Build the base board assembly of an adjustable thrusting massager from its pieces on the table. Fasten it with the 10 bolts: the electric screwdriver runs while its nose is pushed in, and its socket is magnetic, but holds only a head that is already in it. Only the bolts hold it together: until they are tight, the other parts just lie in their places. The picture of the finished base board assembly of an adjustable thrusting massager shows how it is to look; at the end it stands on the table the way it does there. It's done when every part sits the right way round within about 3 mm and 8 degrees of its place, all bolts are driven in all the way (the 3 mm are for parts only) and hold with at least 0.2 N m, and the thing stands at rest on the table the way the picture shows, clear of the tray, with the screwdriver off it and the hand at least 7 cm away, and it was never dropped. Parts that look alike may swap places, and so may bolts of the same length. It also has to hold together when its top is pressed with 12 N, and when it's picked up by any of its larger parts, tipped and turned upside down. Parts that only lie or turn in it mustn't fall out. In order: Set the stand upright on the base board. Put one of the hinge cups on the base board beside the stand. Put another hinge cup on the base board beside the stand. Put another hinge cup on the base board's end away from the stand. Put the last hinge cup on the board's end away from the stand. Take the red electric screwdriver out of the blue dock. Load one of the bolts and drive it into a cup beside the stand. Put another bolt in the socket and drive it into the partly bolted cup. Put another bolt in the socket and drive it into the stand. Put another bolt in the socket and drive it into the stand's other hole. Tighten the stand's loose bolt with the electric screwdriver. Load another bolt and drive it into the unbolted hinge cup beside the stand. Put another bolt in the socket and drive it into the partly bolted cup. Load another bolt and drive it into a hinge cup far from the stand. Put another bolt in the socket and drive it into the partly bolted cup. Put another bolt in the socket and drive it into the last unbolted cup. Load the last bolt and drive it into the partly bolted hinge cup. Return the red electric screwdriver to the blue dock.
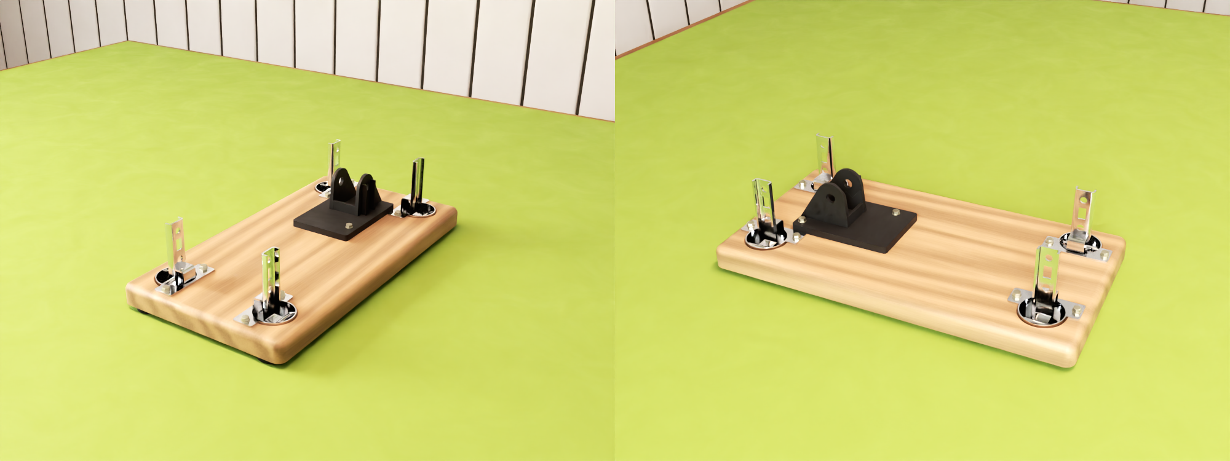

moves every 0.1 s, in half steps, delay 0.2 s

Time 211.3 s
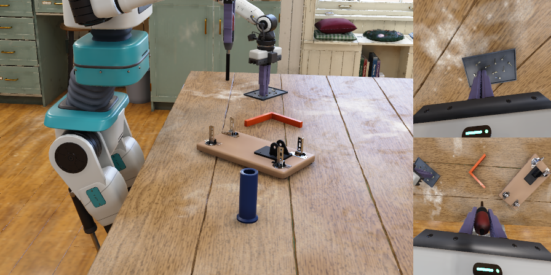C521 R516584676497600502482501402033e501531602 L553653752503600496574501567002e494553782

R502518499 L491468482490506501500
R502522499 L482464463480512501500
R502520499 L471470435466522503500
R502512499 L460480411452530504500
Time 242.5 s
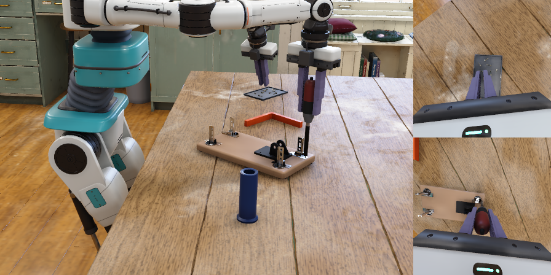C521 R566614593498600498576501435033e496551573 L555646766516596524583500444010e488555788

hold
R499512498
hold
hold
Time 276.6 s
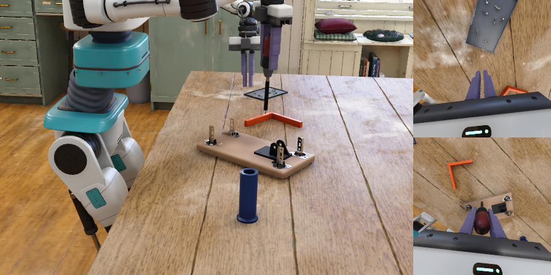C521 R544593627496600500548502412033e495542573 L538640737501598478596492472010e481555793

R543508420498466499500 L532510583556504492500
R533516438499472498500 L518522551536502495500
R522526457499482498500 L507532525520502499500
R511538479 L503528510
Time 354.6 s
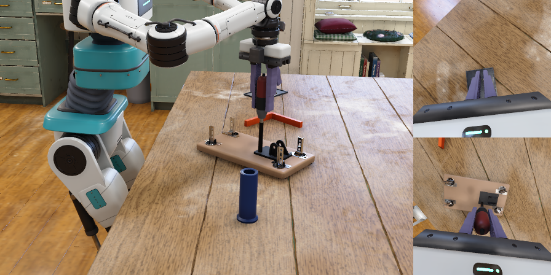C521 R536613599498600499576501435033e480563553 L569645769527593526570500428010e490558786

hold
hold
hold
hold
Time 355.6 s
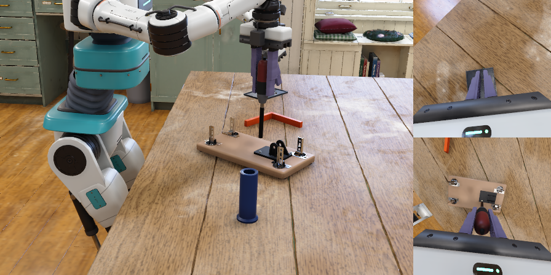C521 R536603598498600499576501435033e481557553 L569645769527593527570500428010e490558786

R500468500e499472498 L494496493485462491500
R499458502e500458500 L493496489478442487500
R500462500 L491498488475430484500e499508498
R501474502e498474501 L493498487473424484500
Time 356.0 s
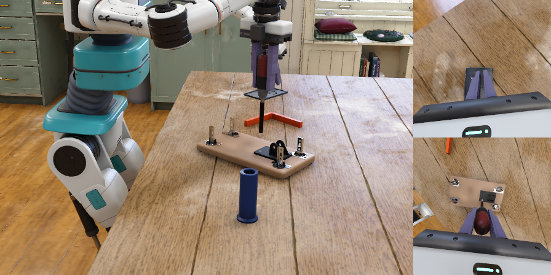C521 R536598598498600499576501435033e481553553 L567645768526593525584491446010e490558786

R501484502 L491500488471422485500e499512502
R500490500 L490496486473420484500
L490494486475420484500
L490496484476420486500
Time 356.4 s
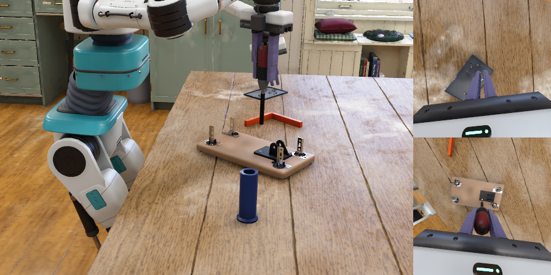C521 R536593599498600499576501435033e481547553 L565645764524595520597474505010e490560786

L490498486476420488500
L494496485476418488500
L492496486477418490500
L490496486479418489500
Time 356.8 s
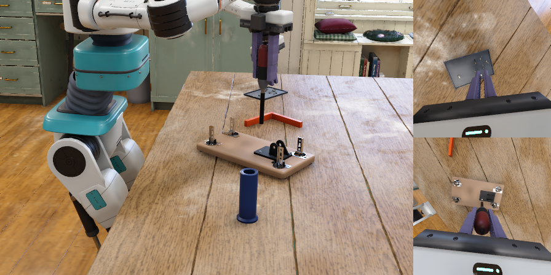C521 R536593599498600499576501435033e481547553 L563644759523596517571472565010e490562786

L490496486479418491500e501500498
L491496488480418493500
L493496487481418492500
L490498486484416494500
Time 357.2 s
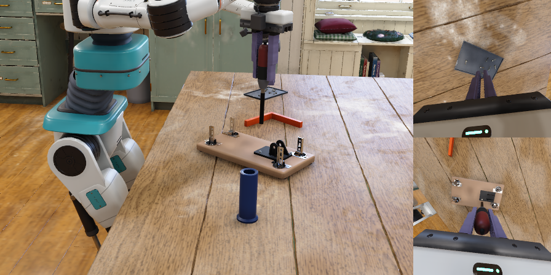C521 R536593599498600499576501435033e481547553 L562643755520597514515482597010e490563786

L491496488484416494500
L493496487484416494500
L491496488484416496500
L491498488487416497500e503500497
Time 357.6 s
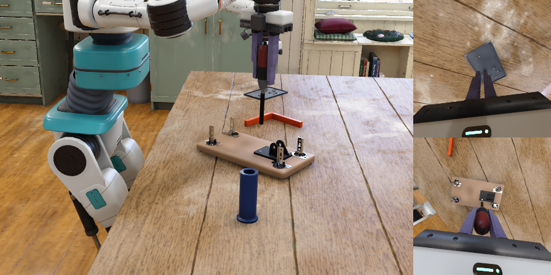C521 R536593599498600499576501435033e481547553 L562642752516598514452496588010e490564785

L491498488487416499500
L492496486487416499500
L492496486490416501500
L492494486490416501500
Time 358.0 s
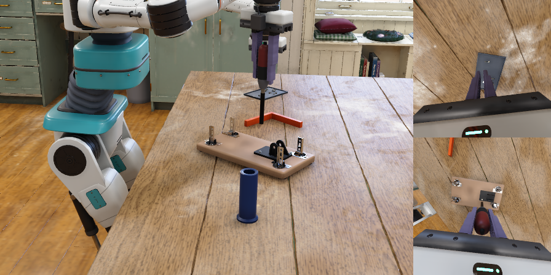C521 R536593599498600499576501435033e481547553 L561641750510599512409504540010e490565785

L490496486490416501500
L491496488492416502500
L491500488493420504500
L491506488493430504500e501500498
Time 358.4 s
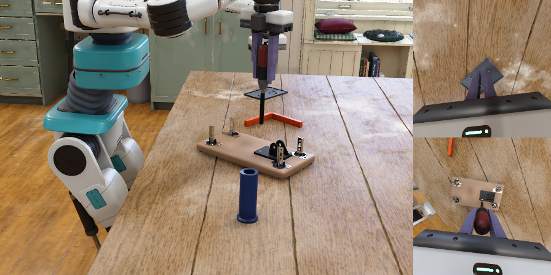C521 R536593599498600499576501435033e481547553 L559640748503600508403505476010e491566784

L494518491497450503500
L497528497498472501500
L499530498498488501500
L500522500
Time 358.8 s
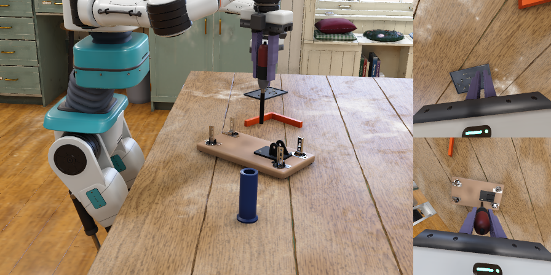C521 R536593599498600499576501435033e481546553 L558643746497600505424501435010e491567783

L499514498
hold
hold
hold
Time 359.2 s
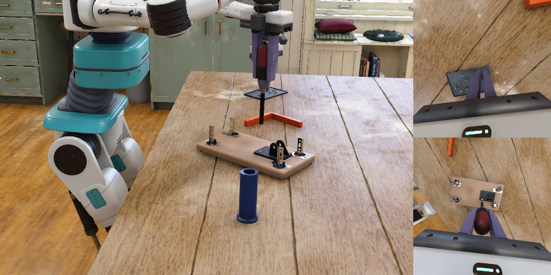C521 R536593599498600499576501435033e481547553 L557647746497600504426500433010e491569783

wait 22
L501502502
L499506504
L496512507500498500500
L494516508
L495518505502498499500
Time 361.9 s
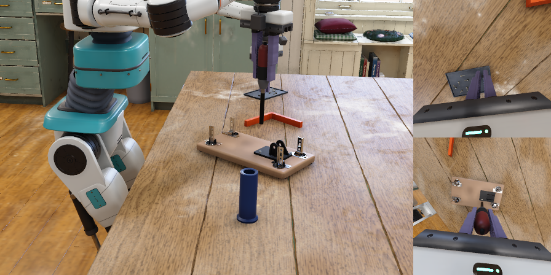C521 R536593599498600499576501435033e481546553 L557648747497600504426500433010e491569783

L497516503
L499514502
L501512502
L500510500
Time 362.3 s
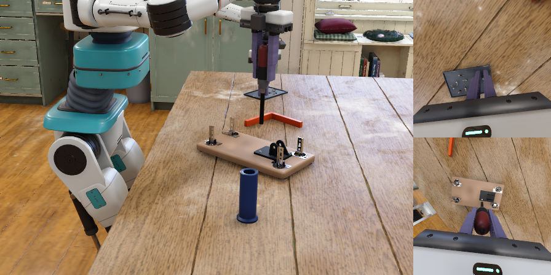C521 R536593599498600499576501435033e481546553 L556652748497600505427501432010e490570783

L500506500
L500504500
hold
L500504500500500500490
hold
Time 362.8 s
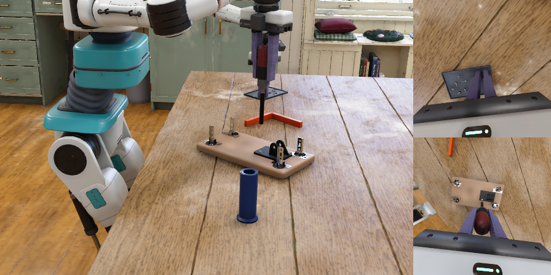C521 R536593599498600499576501435033e481546553 L556653748497600505427501432010e490571783

hold
hold
hold
hold
hold
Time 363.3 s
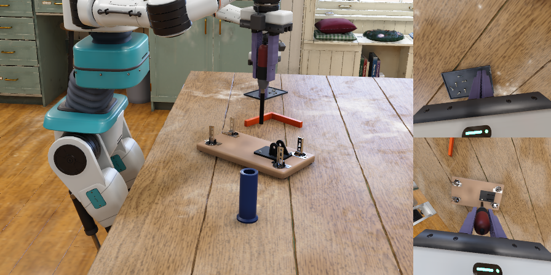C521 R536593599498600499576501435033e481546553 L556653748497600505427501432002e490571783

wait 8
R501498502
R498498515500506500500 L501496502
R492496533500514500500 L498486499498502501500
R484492558500522500500 L496472493496512501500
R476488581500532500500e522476529 L492466486492524500500
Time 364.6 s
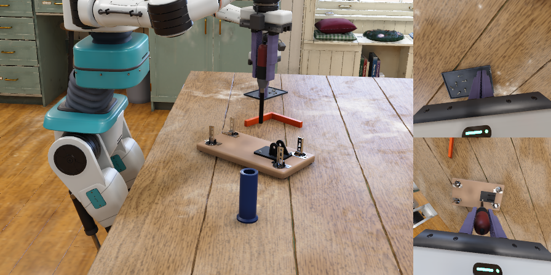C521 R535593601498600499574501432033e481546553 L556653748497600505427501432002e490571783

R473488594500538500500 L485474473484544500500e489490515
R472486600500540500500 L480484462477564500500
R473488602500540500500 L480488456472574495500
R474490600500540500500 L478494454471576491500
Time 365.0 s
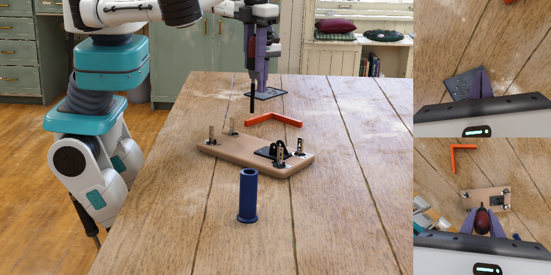C521 R530591620498600499554500416033e486543560 L554647743497600496411496454002e488569785

R475488602500540500500 L478494454470576487500
R477488601502542499500 L475494453469576483500
R479490601502542499500 L475494453468576479500
R476490599500540500500 L477492452467574476500
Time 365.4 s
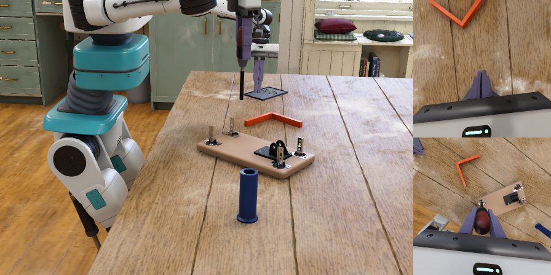C521 R524589644498600499526500403033e495539574 L549645731496597475401499512002e485570788

R476490597500540500500 L476492455466572472500
R477494593501538498500 L474490457467570467500
R482506573502528499500 L476490457466566463500
R490516548500520500500 L476490457465564460500
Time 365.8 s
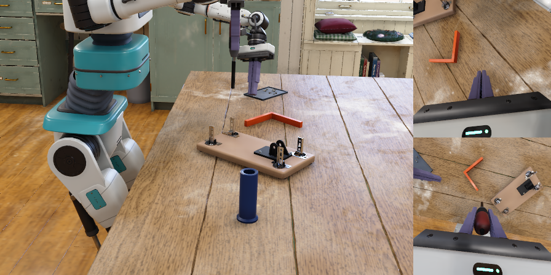C521 R519587666498600500495500400033e500535592 L543642720495588454425527560002e482573789

R496520524 L476492455464562456500
R498516509502504499500 L473490453463560454500
L476490455462558450500
R499500498 L478490456462556448500
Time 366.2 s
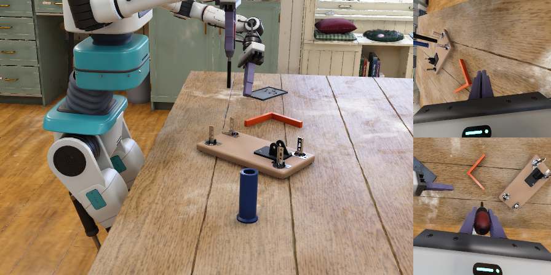C521 R517591676498600500482499402033e501534603 L536640710493575434474563573002e479577790

L479490458463550446500
L479488458462546442500
L476486457461544438500
L474486457461540438500
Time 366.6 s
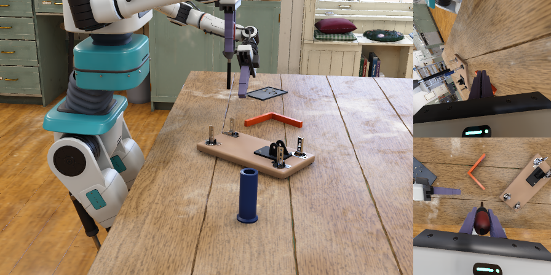C521 R517591676498600501481500402033e502535602 L530637701490556418531580551002e476583789

L475488459461536436500
L477488459460534434500
L479486460460530432500
L479486460460524432500
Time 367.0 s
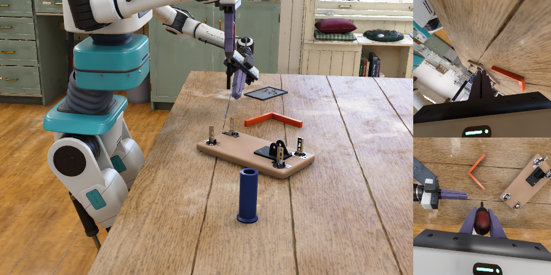C521 R517591676498600501482500402033e502535602 L523635692486535407577562512002e472590787

L479488460462518435500
L479490460467514445500
L481492459478510462500e496526476
L487496460488506478500
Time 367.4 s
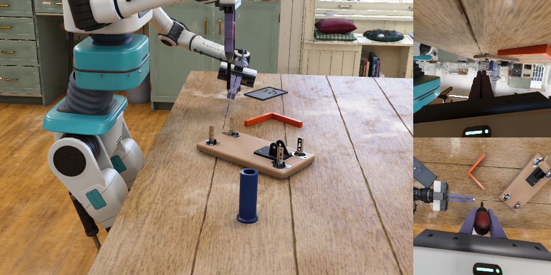C521 R517591676498600501482500402033e502535602 L518633683482515403597516485002e468600782

L491500467
L494502479499500498500
hold
hold
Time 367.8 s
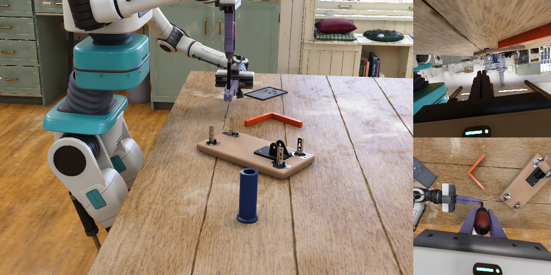C521 R517591676498600501482500402033e502535602 L516632675480509402598501480002e467605777

L500500500
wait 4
L500500500499500498509
hold
L500500500500500500500
hold
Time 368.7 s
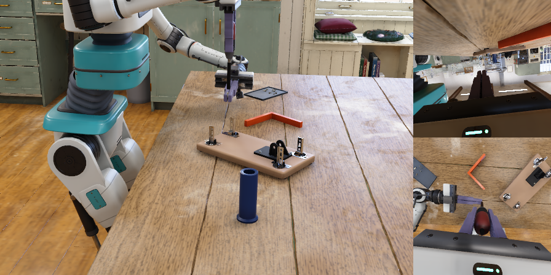C521 R517591676498600501482500402033e502535602 L516633675481509402598500480002e467606777

L500500500500500500509
hold
L500500500500500500509
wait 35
R498506501
R496514501
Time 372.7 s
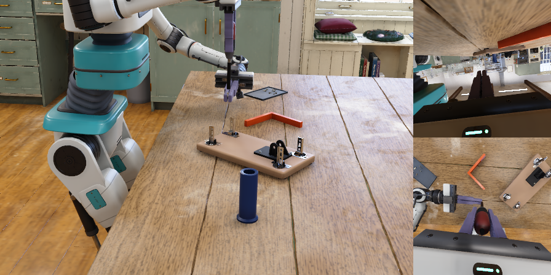C521 R517591676498600501482500402033e502535602 L516633675481509402598500480003e467606777

R496516501
R498514501 L500498500
R500510500
R499508498
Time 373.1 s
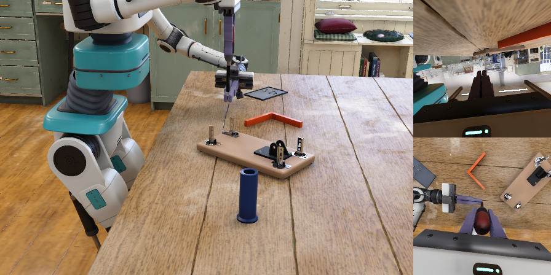C521 R517594676498600500482500402033e502536602 L516633675481509402598500480003e467606777

R499508498 L500496500492500502509
L499496498486500504500
hold
R501502502 L500496500496500499500
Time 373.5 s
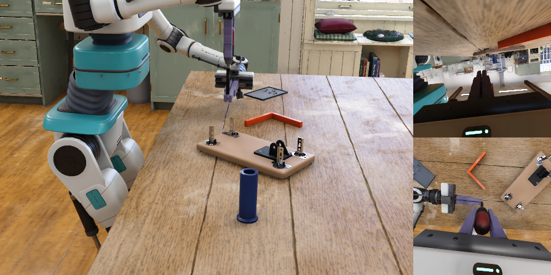C521 R517596676498600501482501402033e502537602 L516633675480508402598500480003e467606777

R499502502
R499502502 L500496500
R501502504
hold
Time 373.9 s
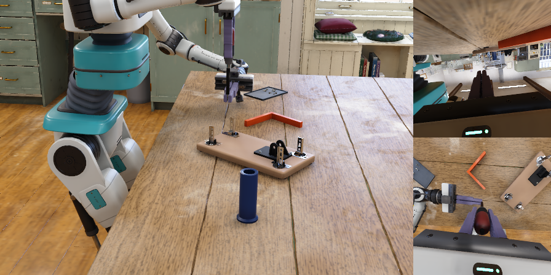C521 R517596676498600501481500402033e502537602 L516633675481504402598500481003e467607775

R501506502
R499510498
R501512498
R501512498
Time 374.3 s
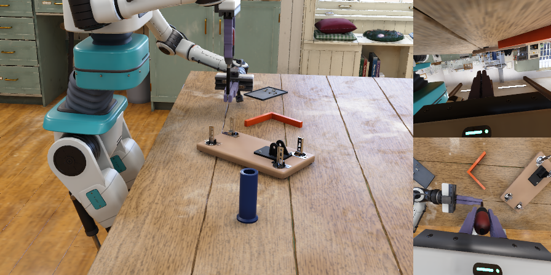C521 R517596677498600500481500402033e502537603 L516633675481504402598500481003e467607775

R501512498
L500496500500500500500
hold
R500498500500500500500 L500500500
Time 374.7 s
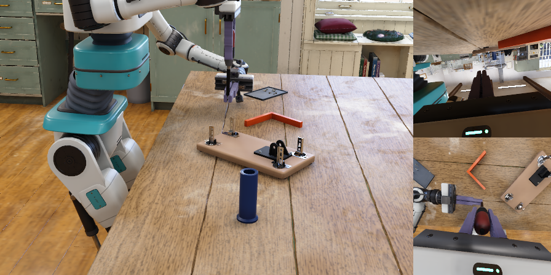C521 R517597676498600501482501402033e502538602 L516633675481504402598500481003e467607775

hold
hold
hold
hold
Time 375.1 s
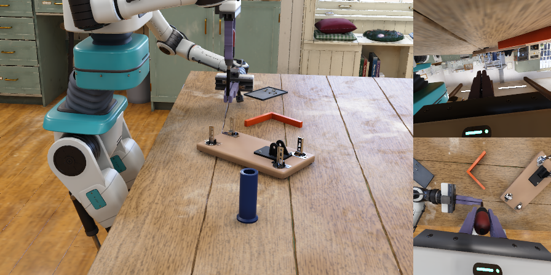C521 R517597676498600500482500402033e502538602 L516633675480504402598500480003e467607775

L500498500500500500500
hold
hold
R500500500 L498496499
R500498500 L497494497
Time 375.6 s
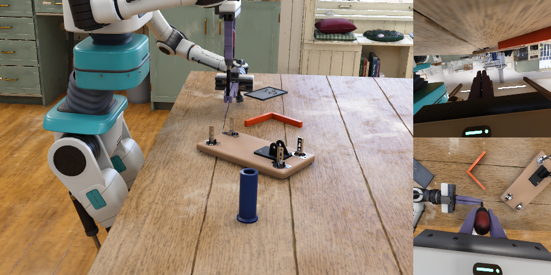C521 R517597676498600500482500402033e502538602 L516633675481505402598500481003e467607775

R500496500
R501494502
R501494502 L499498498
hold
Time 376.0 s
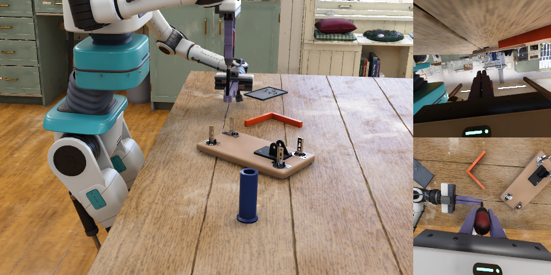C521 R517596676497600500482500402033e502538602 L516633675481504402598500481003e467607776

R501496502
hold
hold
hold
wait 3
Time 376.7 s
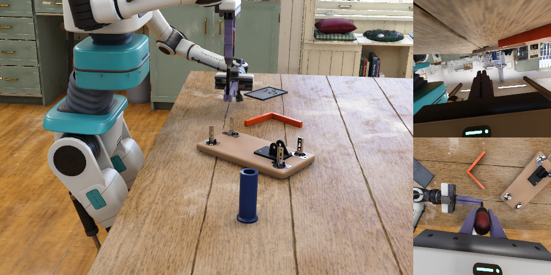C521 R517596676498600500482500402033e502537602 L516632674481504402598500481003e467607775

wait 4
R500498500
R499498498
hold
hold
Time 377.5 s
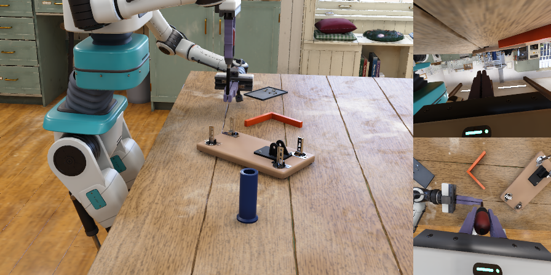C521 R517596676498600501482500402033e502537602 L516632674481504402598500481003e467607775

hold
hold
hold
hold
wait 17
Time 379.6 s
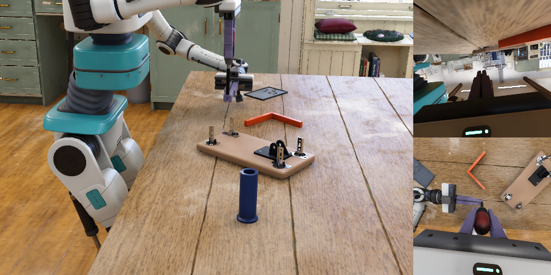C521 R517596676498600501482501402033e502537601 L516632674481504402598500481003e467607775

hold
hold
R500500500
R500502500 L500502500500500500514
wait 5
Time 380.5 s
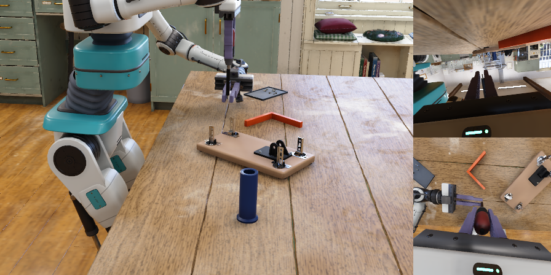C521 R517596676498600501482501402033e502538601 L516633674481504402598500481017e467607775

hold
hold
hold
hold
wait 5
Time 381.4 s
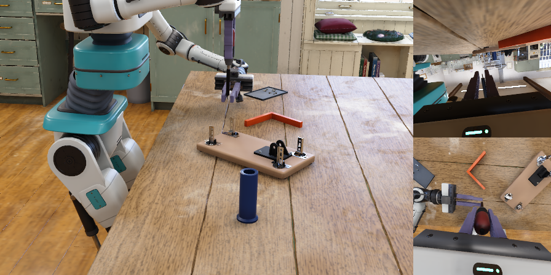C521 R517596676498600501482501402033e502538601 L516633674481504402598500481017e467607775

hold
hold
hold
hold
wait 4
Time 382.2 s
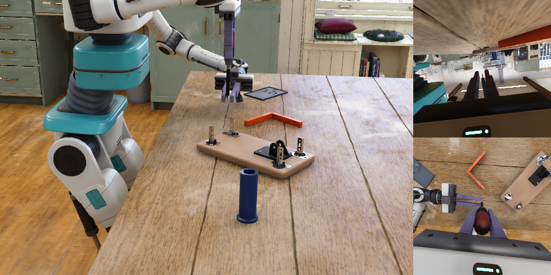C521 R517596676498600501482501402033e502538601 L516633674481504402598500481017e467607775

hold
hold
hold
hold
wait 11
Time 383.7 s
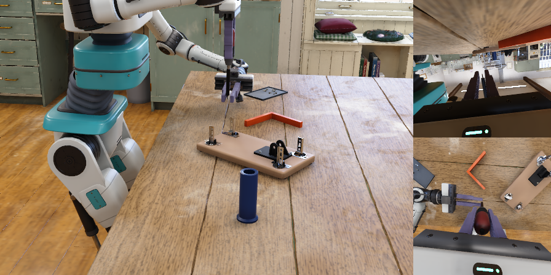C521 R517596676498600501482501402033e502538601 L516633674481504402598500481017e467607775

hold
hold
hold
hold
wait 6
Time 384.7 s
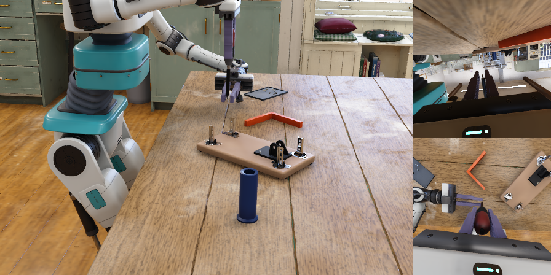C521 R517596676498600501482501402033e502538601 L516633674481504402598500481017e467607775

hold
R501492496500498500500 L503498510
R503486489500496500500 L506498521502500499500
R515482469500488500500 L516502539511500495500
R525484446500480500500 L528504559522498488500
